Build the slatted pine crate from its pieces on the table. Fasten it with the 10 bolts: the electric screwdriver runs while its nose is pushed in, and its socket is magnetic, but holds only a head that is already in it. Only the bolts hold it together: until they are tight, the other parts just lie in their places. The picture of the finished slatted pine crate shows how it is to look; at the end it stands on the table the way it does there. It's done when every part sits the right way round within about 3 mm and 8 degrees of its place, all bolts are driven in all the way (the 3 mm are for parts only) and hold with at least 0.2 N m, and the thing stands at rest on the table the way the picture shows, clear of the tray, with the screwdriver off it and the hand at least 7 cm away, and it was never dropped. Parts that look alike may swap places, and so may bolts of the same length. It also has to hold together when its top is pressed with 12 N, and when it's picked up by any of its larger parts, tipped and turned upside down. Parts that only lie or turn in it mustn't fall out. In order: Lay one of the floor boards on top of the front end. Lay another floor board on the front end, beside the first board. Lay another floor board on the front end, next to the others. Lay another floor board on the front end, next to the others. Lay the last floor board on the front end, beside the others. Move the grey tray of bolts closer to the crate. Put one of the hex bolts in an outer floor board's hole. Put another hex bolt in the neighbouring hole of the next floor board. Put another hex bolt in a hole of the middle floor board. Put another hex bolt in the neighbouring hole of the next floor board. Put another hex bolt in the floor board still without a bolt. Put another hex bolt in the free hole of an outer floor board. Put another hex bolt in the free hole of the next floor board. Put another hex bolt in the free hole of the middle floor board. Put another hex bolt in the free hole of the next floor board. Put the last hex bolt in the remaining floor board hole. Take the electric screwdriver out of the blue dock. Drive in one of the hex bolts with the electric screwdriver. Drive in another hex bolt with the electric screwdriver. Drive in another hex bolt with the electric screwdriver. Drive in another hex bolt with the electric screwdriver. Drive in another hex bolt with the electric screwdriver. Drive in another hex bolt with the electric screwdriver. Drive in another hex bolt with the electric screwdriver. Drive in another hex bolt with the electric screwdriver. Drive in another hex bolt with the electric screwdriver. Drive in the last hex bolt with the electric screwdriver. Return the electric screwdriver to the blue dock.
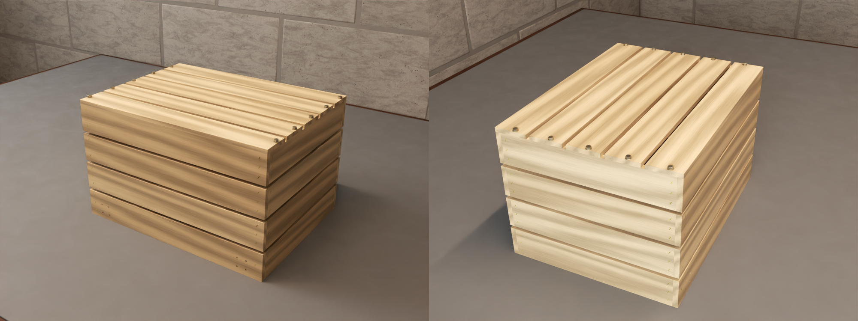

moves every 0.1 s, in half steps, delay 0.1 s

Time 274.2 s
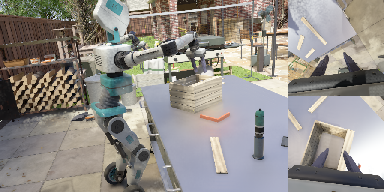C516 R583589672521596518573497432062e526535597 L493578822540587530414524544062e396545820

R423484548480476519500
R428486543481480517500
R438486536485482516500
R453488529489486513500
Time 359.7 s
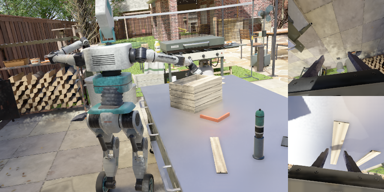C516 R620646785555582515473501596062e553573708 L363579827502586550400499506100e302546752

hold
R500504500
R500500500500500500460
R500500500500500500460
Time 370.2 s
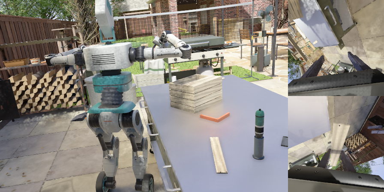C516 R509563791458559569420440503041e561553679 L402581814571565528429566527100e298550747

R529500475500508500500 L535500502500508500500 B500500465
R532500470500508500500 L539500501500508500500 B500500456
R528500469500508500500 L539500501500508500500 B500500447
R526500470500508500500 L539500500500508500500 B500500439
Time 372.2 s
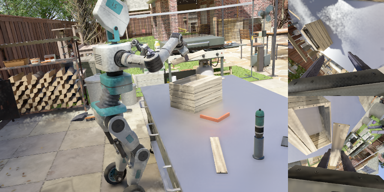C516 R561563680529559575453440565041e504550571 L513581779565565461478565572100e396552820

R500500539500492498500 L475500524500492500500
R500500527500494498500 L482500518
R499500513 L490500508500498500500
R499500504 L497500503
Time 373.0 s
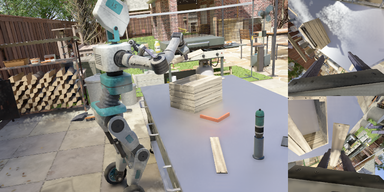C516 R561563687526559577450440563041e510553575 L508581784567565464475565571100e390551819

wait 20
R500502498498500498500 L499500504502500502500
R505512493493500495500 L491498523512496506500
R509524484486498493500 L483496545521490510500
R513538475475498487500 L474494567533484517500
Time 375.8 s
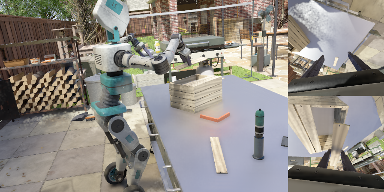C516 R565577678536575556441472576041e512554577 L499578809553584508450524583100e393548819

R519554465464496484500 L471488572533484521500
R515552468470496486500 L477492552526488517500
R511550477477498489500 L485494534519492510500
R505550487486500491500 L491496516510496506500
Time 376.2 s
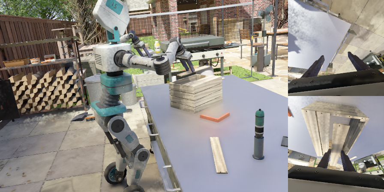C516 R568587672543581540438494578041e513555578 L494576820542586528441502581100e398547820

R501550496493500495500
R502540498
R500528500498500500500
R498514500
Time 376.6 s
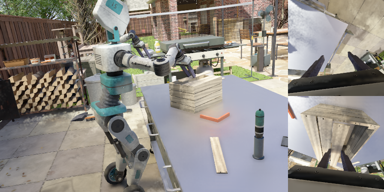C516 R569597670545582535437501578041e512557578 L493576821540586531441499580100e399546820

hold
R500500500
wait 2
L500500502
hold
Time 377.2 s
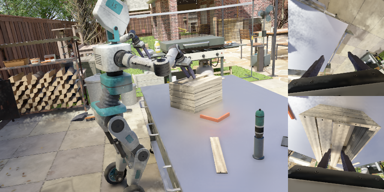C516 R569598671545582535437501578041e512557578 L493576821540586531441499580100e399546820

hold
hold
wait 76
R500506500497500497500
R500510498495500495500
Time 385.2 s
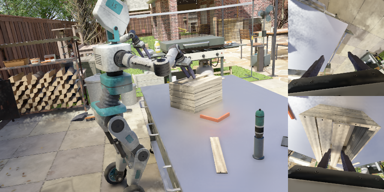C516 R569599671546582534437502578041e512558578 L493576822540586531441499580100e399546820

R498512498497500495500
R500510498497500497500
R500510500
R500508500
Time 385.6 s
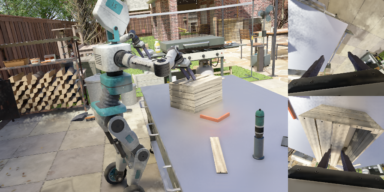C516 R569601670548582532438506578041e512558578 L493576822540586531441499580100e399546820

R500504500
hold
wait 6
R500500500500502500514
R500500500500502500509
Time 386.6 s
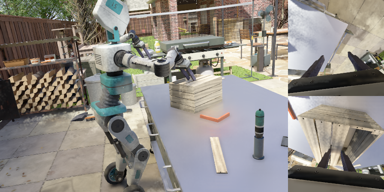C516 R569602670548582532438506578041e513558578 L493576822540586531441499580100e399546820

hold
hold
hold
hold
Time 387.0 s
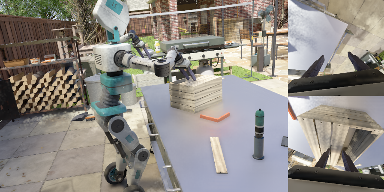C516 R569602670548582532438506578050e513558578 L493576822540586531441499580100e399546820

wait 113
R500500500500500500505
R500488500 L489502507500498500500
R500470500 L471502517500494500500
R501452496500502500500 L449502530498488500500
R504444489500506502500 L429504540498484502500
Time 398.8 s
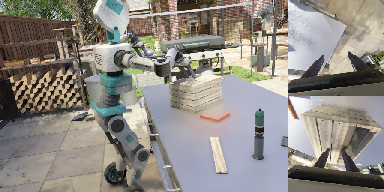C516 R569597670548582532438506579055e513558578 L489576824539586532438499578100e396547820

R510442473499518506500 L414504548498482502500
R520440451500534510500 L409504551498480502500
R520444444501540512500 L409504551498480502500
R519452449498536511500 L411504551500478502462
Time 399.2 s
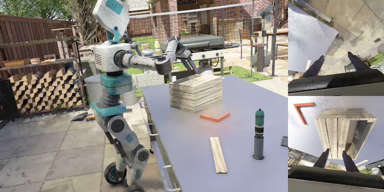C516 R572583661548585522457501590055e516555581 L467577836532587536426499567100e376547814

R516462460497528507500 L411506551500478502500
R510472471499520504500 L411506553499480504500e444508468
R506484482500514502500e503490503 L409504553499480504500
L409504553500478502500e451508466
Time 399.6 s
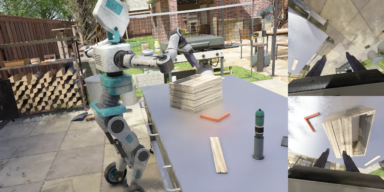C516 R575576654548587514472500596055e518553583 L448578848524588540416498555063e362546806

Re500492498 L409504551502478502500
L409506551502480502500e462514467
L409502553502480502500
L409506553502478500500
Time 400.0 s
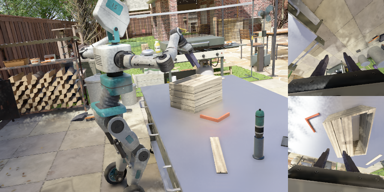C516 R575576654548587513473500596055e518552583 L430579858518588544410497543062e354548800

L411506551502478500500e473504471
R500500500 L409504551502480502500
L409502551502480502500
L409502551504478501500e483502479
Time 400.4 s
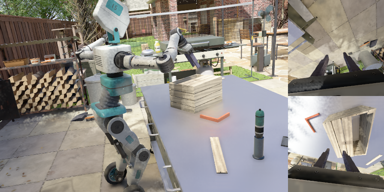C516 R575576654548587513473500596055e518553583 L410580869511587548404497528062e348549793

Re498494498 L409502551504478501500
L411502551504480499500e491504488
Re498494498 L411504551504480499500
L413504550506480501500e497508495
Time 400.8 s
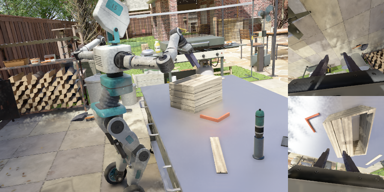C516 R574577654548587513473500596055e518553583 L389581881504586551401497512062e345549789

Re498492498 L413504550506480501500
L413504550506480499500e503508503
Re497492497 L413502552506480499500
L413504550506480499500e509506512
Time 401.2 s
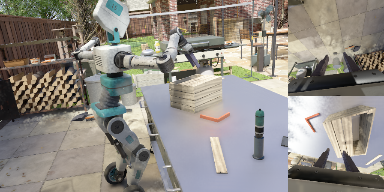C516 R575576654548587513473500596055e518553583 L367582893495584554400498495062e345549790

L420500547506482501500
L431502540506484501500
L447500530506488501500
L462500523504492501500
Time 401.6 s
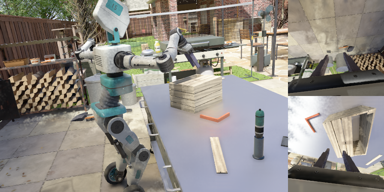C516 R575576654548587513473500596055e518553583 L352582902490582556401499483062e347549793

L478500513502494500500
hold
hold
hold
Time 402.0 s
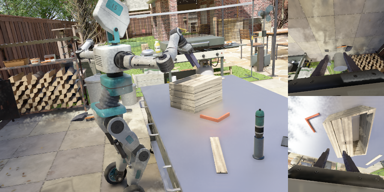C516 R575576654548587513473500596055e518553583 L349582904488582556402499481062e348548794

hold
hold
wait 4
R499500496 L505500503 B500500496
R498500490500502500500 L513500505500502500500 B500500491
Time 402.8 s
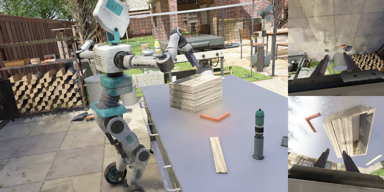C516 R574576653548587513473500596055e517553582 L350582904488582556402499481062e349548794

R496500482500504500500 L528500508500504500500 B500500485
R495500477500504500500 L535500511500504502500 B500500479
R494500473500504500500 L539500512500504502500 B500500473
R494500473500504500500 L541500509500506500500 B500500468
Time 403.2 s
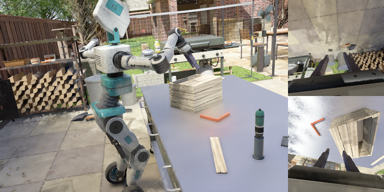C516 R571576639549587508482501598055e507552573 L371582910493582557400499490062e358548801

R492500475500506500500 L539498508500506500500 B500500462
R490500475 L538498506500504500500 B500500457
R490500475500504500500 L538500506500504500500 B500500452
R491500477500504500500 L535500502500504500500e515506511 B500500448
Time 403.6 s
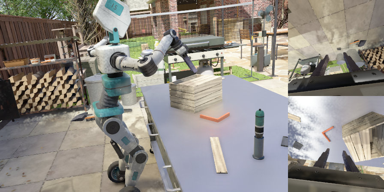C516 R561576615550587500499500600055e487551560 L410582915503582558400499507062e377547810

R489500480500506500500 L533500501500504500500 B500500444
R490500482 L531500501500504500500 B500500440
R490500482500504502500 L533500499500504500500 B500500435
R488500482500504502500 L532500495500504500500 B500500431
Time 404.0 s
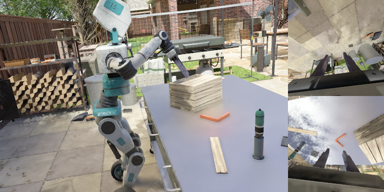C516 R546576590549587491517500598055e467550551 L453582914514582556403499526062e398548816

R486500485500504500500 L529500493502504500500 B500500428
R487500489 L523498495502504500500 B500500426
R490500490498502500500 L520498496 B500500424
R492500492 L517500494500502500500 B500500421
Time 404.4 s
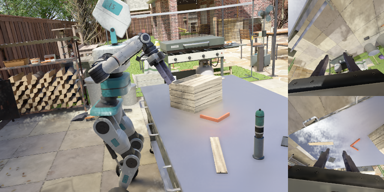C516 R519576562545587479541500591055e432550544 L510582899527582551413499549062e430548819

R490502492500504500500 L517500492 B500500419
R490500494 L514500491500502500500 B500500418
R493500495 L509500494 B500500417
R495500497 L507500496500502500500 B500500416
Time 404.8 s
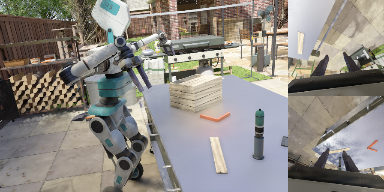C516 R484576541538587467564501577055e395549547 L564582867540582542429498570062e466548812

R496500499 L505500495 B500500416
B500500417
L500500500 B500500417
L499500504 B500500418
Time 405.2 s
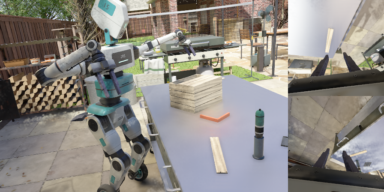C516 R444576530528587459582501558055e360549559 L607582824549582530450498587062e498548797

R502500500 L497500505 B500500420
R506500501 L493500508 B500500422
R508500500 L494500510500498498500 B500500423
R508500500 L495500513e495506503 B500500426
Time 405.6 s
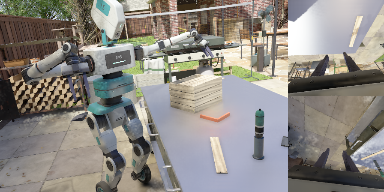C516 R407576529517587453593501536055e332549578 L635582775555582517473499596062e523548775

R510500498500498500500e510504490 L493500516500498500500 B500500429
R514500497500496500500 L492498520e495504505 B500500433
R516500497e508492490 L495498522500498500500 B500500436
R518502496500496502500 L494500526500496500500e493508508 B500500440
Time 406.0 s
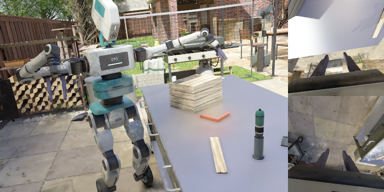C516 R373576536507587451599501514055e309551602 L651582727557582505494498600062e543547746

R517498494500496500500e508494488 L495500526500496500500 B500500445
R517500494 L496502530500496500500e492510512 B500500449
R519498492500496500500 L497500531498496500500 B500500454
R521504491 L497502533500496500500 B500500459
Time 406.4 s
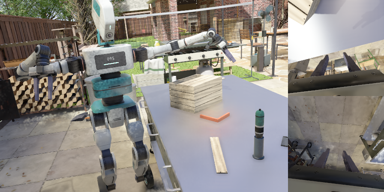C516 R356576543500587450600501502055e301550615 L654582698558582497506499600062e548548732

R522500489500496500500 L498500535500496500500 B500500464
R522498489500496500500 L498498535500496500500 B500500469
R522500489500496500500 L498500537500496500500 B500500475
R522500489500494500500 L500500539500496500500 B500500480
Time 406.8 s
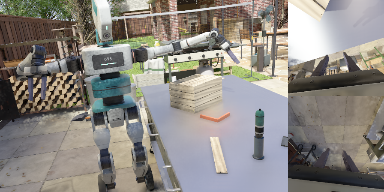C516 R346576548497587451600501495055e296551625 L655582682557582493513499599062e552548721

R524500487500494500500 L501500541500494500500 B500500486
R524500487500496500500 L501500541500494500500 B500500492
R526500486500494500500 L501502541500496500500
R522500487 L500502539500496500500
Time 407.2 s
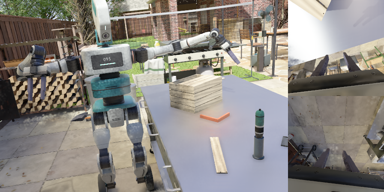C516 R346576548497587451600501495055e296552626 L655582682557582493513499599062e551548719

R516500490500496500500 L498500529500496500500e494506510
R509500496e504504491 L499498515
R504500499 L499498506
L500500502
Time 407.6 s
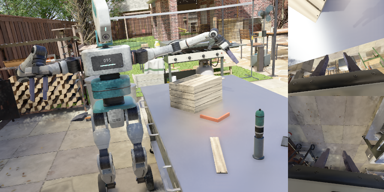C516 R349576547498587451600501498055e298553622 L655582688557582495511499599062e550548721

R500502500
hold
hold
hold
L500500500
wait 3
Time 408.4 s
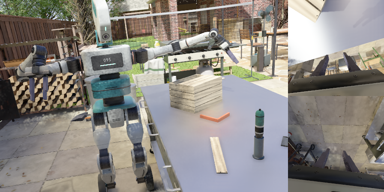C516 R349576547498587451600501498055e298553622 L655582688557582495511499599062e550548721

B495500501
R502500500 L500500502 B484500502
R502498502 L500500508 B472500503
R503496503 L499500513 B461500503
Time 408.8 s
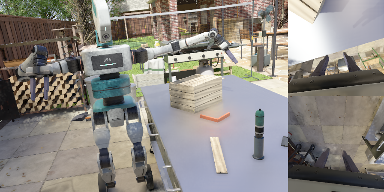C516 R349576552499587451600501498055e298553627 L654582695557582495511498599062e548548728

R504498501 L500500510 B452500504
R504498499500498500500 L500498508500498500500 B445500506
R504498499 L500498510 B440499507
R504500499 L500500508 B437499506
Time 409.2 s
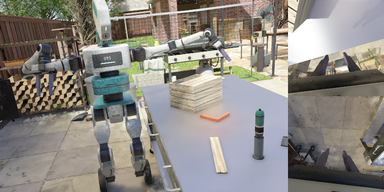C516 R349576571500587451600501500055e296553642 L650582720558582497508498600062e545548747

B436500506
R500500500 B438500506
B442500506
B448500506
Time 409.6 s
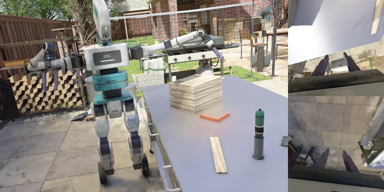C516 R347576597501587451600501502055e293553667 L645582753558582498506499600062e539548777

L499500496 B456500505
R498502498 L501500494 B465499503
R494502499 L500500490 B475499502
R494502499 L499500488500502500500 B487500501
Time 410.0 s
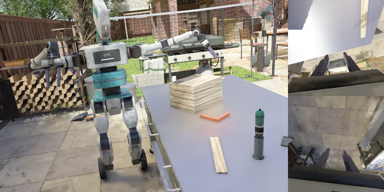C516 R344576616501587451600501504055e289553688 L641582775558582498505499600062e534548801

R500502498 L501500494 B497501505
R515502493500498500500 L501502514500498500500 B501500518
R537502483500494500500 L496502554500492500500 B501500536
R555498480500490500500 L488500595500488500500e476504530 B500500551
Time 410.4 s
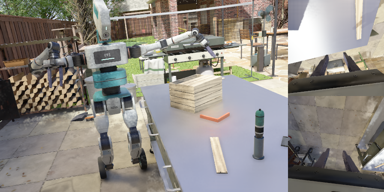C516 R355576611505587451599500512055e295553679 L638582793558582503497499600062e529547811

R564498482500488500500 L483500600500488500500 B499500559
R550500487500490500500 L482502576500490500500 B499500560
R523500495 L486500538 B500500554
R496498499498500500500 L501498494500500500500 B500500543
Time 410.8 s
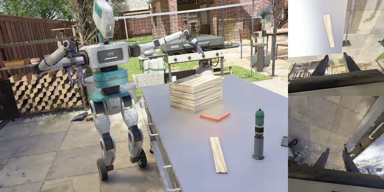C516 R392576603517587454594500535055e318553655 L623582849555582517473499596062e512548835

R470500503498506500500 L518500453500506500500 B500500527
R444500506500510500500 L534500421500510500500e532502478
R432500507500512498500 L539498409500512500500
R444500504500510498500 L532498421502510502500
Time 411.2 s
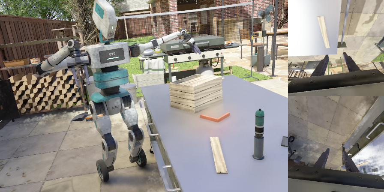C516 R391576603516587454594501535055e318553653 L623583847556582516474499597062e512548838

R468500505500506500500 L517500457
R488502503 L507502484500502500500
hold
R498500500
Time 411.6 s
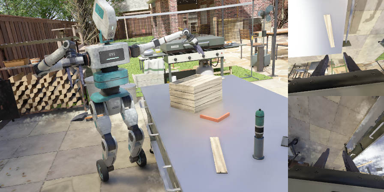C516 R385576604515587452595501531055e312553658 L627582838556582514477498597062e517547834

L500500500
hold
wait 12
L502514498
L503532495
